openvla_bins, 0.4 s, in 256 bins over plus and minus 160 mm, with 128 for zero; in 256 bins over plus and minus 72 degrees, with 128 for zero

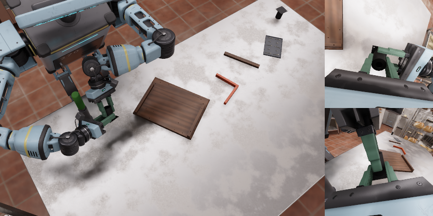R -226 32 1172, 61 -50 61, 76 15 -64, 33. L -229 16 1166, 23 86 46, -61 50 -62, 33. Base. Camera 1961, 1 -48 -88

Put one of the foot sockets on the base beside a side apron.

128 128 128 128 128 128 130 128 128 128 128 128 128 54 128 128 128
